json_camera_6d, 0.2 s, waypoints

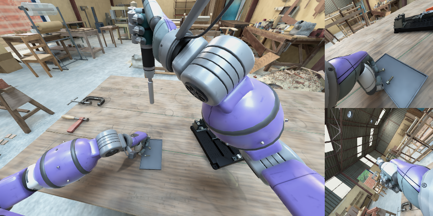R -95 -181 213, -97 -23 4, 20 -75 62, 0, tips 54 100 78, 22 35 61, 5 32 59, -12 29 55. L -84 205 540, 19 78 60, -40 62 -68, 5, tips 17 -33 106, 18 -61 107, 7 -43 75, -10 -40 66. Base. Head 10 42. Camera 517, 0 -74 -67
{"right": {"position": [-0.095, -0.181, 0.213], "rotation": [0.113, -0.615, -0.780, 0.202, -0.755, 0.624], "gripper": 0.000, "thumb": [0.054, 0.100, 0.078], "index": [0.022, 0.035, 0.061], "middle": [0.005, 0.032, 0.059], "ring": [-0.012, 0.029, 0.055]}, "left": {"position": [-0.084, 0.205, 0.540], "rotation": [0.898, 0.104, -0.428, -0.396, 0.618, -0.679], "gripper": 0.005, "thumb": [0.017, -0.033, 0.106], "index": [0.018, -0.061, 0.107], "middle": [0.007, -0.043, 0.075], "ring": [-0.010, -0.040, 0.066]}, "base": [0.000, 0.000, 0.000], "head": [0.178, 0.734]}

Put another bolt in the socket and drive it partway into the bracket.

{"right": {"position": [-0.095, -0.181, 0.212], "rotation": [0.108, -0.616, -0.781, 0.201, -0.755, 0.624], "gripper": 0.000, "thumb": [0.054, 0.100, 0.078], "index": [0.022, 0.038, 0.060], "middle": [0.005, 0.036, 0.056], "ring": [-0.011, 0.032, 0.051]}, "left": {"position": [-0.084, 0.205, 0.540], "rotation": [0.898, 0.104, -0.428, -0.396, 0.617, -0.680], "gripper": 0.005, "thumb": [0.017, -0.033, 0.106], "index": [0.018, -0.061, 0.108], "middle": [0.006, -0.043, 0.075], "ring": [-0.010, -0.040, 0.066]}, "base": [0.000, 0.000, 0.000], "head": [0.177, 0.734]}
